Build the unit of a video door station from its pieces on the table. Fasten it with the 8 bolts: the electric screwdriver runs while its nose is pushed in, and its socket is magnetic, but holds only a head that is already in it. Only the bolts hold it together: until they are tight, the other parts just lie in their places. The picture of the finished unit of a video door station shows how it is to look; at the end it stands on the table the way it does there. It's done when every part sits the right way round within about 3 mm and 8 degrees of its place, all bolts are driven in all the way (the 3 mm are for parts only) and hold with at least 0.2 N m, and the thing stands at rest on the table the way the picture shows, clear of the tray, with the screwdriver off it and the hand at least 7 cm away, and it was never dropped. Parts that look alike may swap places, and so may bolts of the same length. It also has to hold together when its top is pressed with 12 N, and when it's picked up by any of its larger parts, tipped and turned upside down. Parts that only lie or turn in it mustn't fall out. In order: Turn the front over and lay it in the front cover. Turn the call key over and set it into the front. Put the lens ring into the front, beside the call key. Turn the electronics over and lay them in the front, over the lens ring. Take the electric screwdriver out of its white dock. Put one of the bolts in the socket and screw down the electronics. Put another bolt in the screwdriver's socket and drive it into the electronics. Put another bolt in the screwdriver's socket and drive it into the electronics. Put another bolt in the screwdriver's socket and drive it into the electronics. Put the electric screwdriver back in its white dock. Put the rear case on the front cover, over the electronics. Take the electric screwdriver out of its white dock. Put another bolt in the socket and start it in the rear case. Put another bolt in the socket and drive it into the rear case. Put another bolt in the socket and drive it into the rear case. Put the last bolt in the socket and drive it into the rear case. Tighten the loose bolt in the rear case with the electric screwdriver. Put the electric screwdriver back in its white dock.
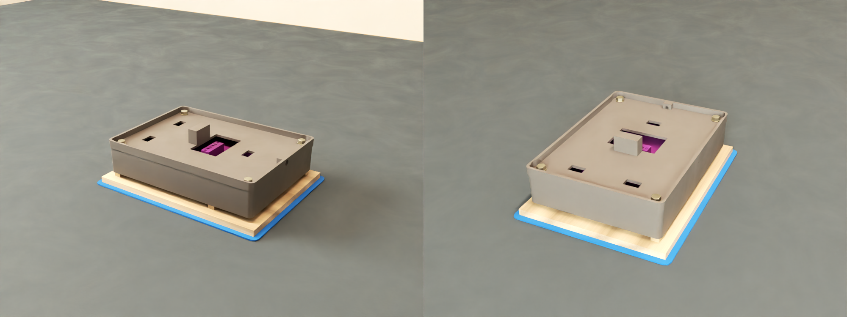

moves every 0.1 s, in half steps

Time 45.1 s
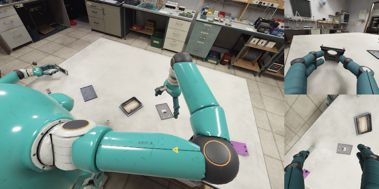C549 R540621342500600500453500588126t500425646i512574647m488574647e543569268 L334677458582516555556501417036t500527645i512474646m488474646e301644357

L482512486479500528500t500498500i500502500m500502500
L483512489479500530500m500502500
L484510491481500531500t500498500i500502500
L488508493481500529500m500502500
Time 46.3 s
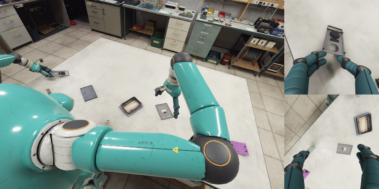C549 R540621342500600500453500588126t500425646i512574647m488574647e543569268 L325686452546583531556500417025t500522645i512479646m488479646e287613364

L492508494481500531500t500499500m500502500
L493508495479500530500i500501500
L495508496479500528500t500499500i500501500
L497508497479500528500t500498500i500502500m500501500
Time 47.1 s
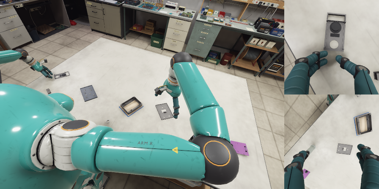C549 R540621342500600500453500588126t500425646i512574647m488574647e543569268 L323687451529593520556500417020t500519645i512482646m488482646e290609370

Li500501500
Lt500499500i500501500m500501500
Lt500499500i500501500m500501500
Lt500499500i500501500
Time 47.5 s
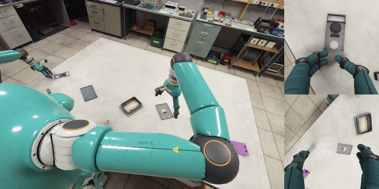C549 R540621342500600500453500588126t500425646i512574647m488574647e543569268 L323688451530593520556500417017t500518645i512483646m488484646e290610370

Lt500499500i500501500m500501500
Lt500499500i500501500
Li500501500m500501500
L500500500499500502500t500499500i500501500
L498502499496500505500i500501500m500501500
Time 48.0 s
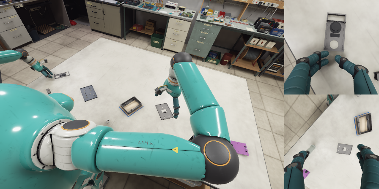C549 R540621342500600500453500588126t500425646i512574647m488574647e543569268 L323688451529594519556500417015t500516645i512485646m488485646e290609370

L498502499491500511500t500499500i500501500
L498504499488500519500i500501500m500501500
L498506499486500524500t500499500i500501500
L497506497482500527500i500501500m500501500
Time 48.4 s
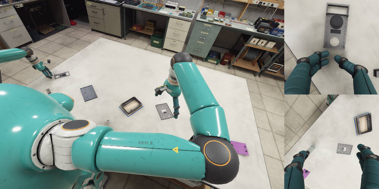C549 R540621342500600500453500588126t500425646i512574647m488574647e543569268 L322689450515598510556500417013t500515645i512486646m488486646e293609374

L493504495482500527500
L488504493484500522500m500500501
L484498491489500515500t500501501i500499501m500498501
L482486490494500508500t500502501i500498501
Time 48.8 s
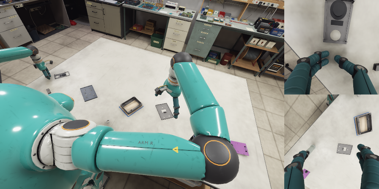C549 R540621342500600500453500588126t500425646i512574647m488574647e543569268 L319689448500600500556500417013t500516645i512485646m488485647e298609379

L487476490t500502500
L492468494
L497466497
L498472499
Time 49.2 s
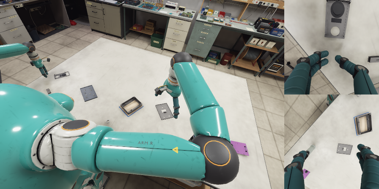C549 R540621342500600500453500588126t500425646i512574647m488574647e543569268 L317682447500600500556500417016t500517645i512484647m488484647e296605378

L500484500
hold
hold
hold
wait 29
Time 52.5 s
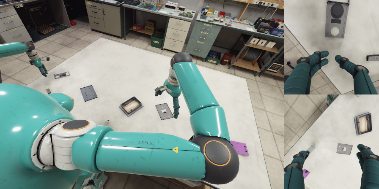C549 R540621342500600500453500588126t500425646i512574647m488574647e543569268 L317681447500600500556500417016t500517645i512484647m488484647e295604378

R499500502 L506498502t500508500i500491500m500491500
R498500504 L518496510t500517500i500483500m500483500
R500500506 L536492517500502500500t500506500i500493500m500493500
R501500507 L556490528t500509500i500490500m500490500
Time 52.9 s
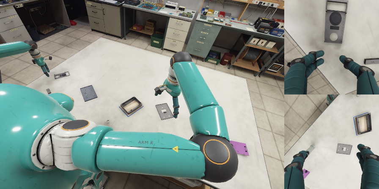C549 R540621343500600500453500588126t500425646i512574647m488574647e543570268 L322679450500600500555500417038t500528645i512473647m488473647e297605380

L570490536500504500500t500512500i500487500m500487500
L574492540500504500500
L566498534500504500500
L548508525
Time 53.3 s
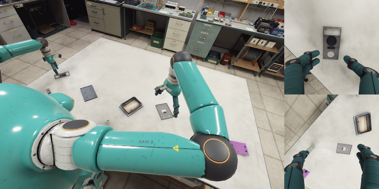C549 R540621343500600500453500588126t500425646i512574647m488574647e543570269 L337678457500600499553499415062t500540645i512461647m488461647e309609388

L528514516
L512514507
L504512502
L500506500
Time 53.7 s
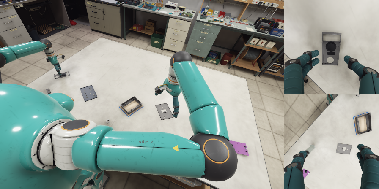C549 R540621343500600500453500588126t500425646i512574647m488574647e543570269 L340681459500600499553499415063t500541645i512460647m488460647e313611390

hold
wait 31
L500502500
L497508501
L497518501
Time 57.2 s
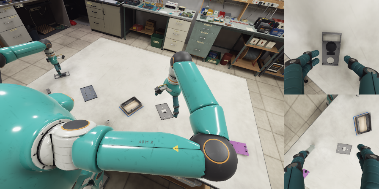C549 R540621343500600500453500588126t500425646i512574647m488574647e543570269 L339682459500600500553500415063t500541645i512460647m488460647e313611390

L497528503
L495532502
L495528502501500503500
L497522501
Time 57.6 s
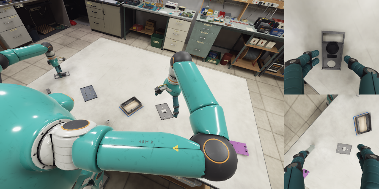C549 R540621343500600500453500588126t500425646i512574647m488574647e543570269 L339688460500600500553500415063t500541645i512460647m488460647e315614391

L500514500
L500508500
L500504500
hold
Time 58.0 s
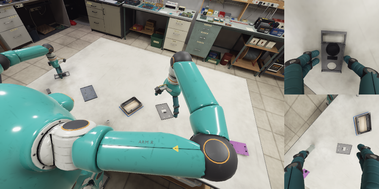C549 R540621343500600500453500588126t500425646i512574647m488574647e543570269 L338690460499600500553501415063t500541645i512460647m488460647e315615391

hold
L500502500t500497500i500503500m500503500
Lt500495500i500505500m500505500
Lt500495500
Lt500495500i500505500m500505500
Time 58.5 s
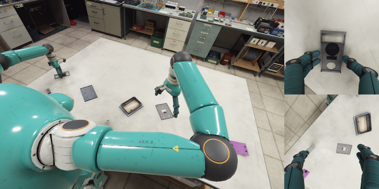C549 R540621343500600500453500588126t500425646i512574647m488574647e543570269 L338690460499600500553501415056t500536646i512463647m488463647e315615391

Lt500495500i500505500m500505500
Lt500495500i500505500m500505500
Lt500499500i500501500m500501500
Lt500497499i500503499m500503499
Lt500494499i500504499m500505499
hold
Li500505499
Lm500505499
Lt500495499i500505500
Lt500494499i500505500m500505500
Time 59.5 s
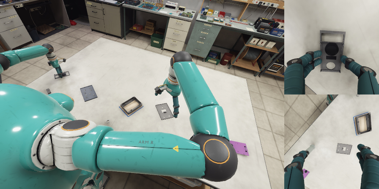C549 R540621343500600500453500588126t500425646i512574647m488574647e543570269 L338690460499600500553501415046t500531645i512467646m488467646e315615391

Lt500493499i500505500m500506500
Lt500493499i500506500m500506500
Lt500493499i500507499m500507499
hold
L501502498
L501496498
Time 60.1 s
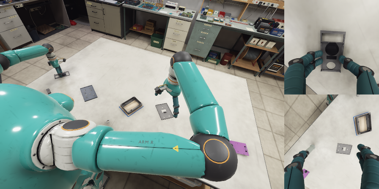C549 R540621343500600500453500588126t500425646i512574647m488574647e543570269 L338689460499600500553501415040t500527645i512470646m488470646e315615391

L501486498
L500472500
L499458502e488474502
L500452500
